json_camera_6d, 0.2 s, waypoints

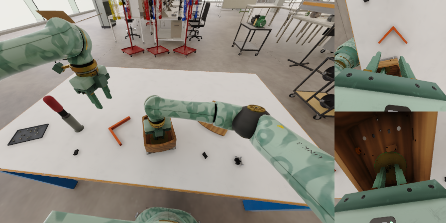R -40 123 549, 1 67 74, 98 -15 12, 25. L -251 -43 441, 0 67 74, 26 -71 65, 50. Base. Head 6 48. Camera 1299, 0 -67 -74
{"right": {"position": [-0.040, 0.123, 0.549], "rotation": [-0.192, -0.724, 0.662, 0.981, -0.149, 0.121], "gripper": 0.025}, "left": {"position": [-0.251, -0.043, 0.441], "rotation": [-0.966, -0.193, 0.170, 0.257, -0.713, 0.652], "gripper": 0.050}, "base": [0.000, 0.000, 0.000], "head": [0.096, 0.833]}

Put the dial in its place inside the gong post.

{"right": {"position": [-0.039, 0.124, 0.551], "rotation": [-0.191, -0.724, 0.663, 0.981, -0.150, 0.120], "gripper": 0.040}, "left": {"position": [-0.251, -0.043, 0.441], "rotation": [-0.966, -0.193, 0.170, 0.257, -0.713, 0.652], "gripper": 0.050}, "base": [0.000, 0.000, 0.000], "head": [0.096, 0.833]}
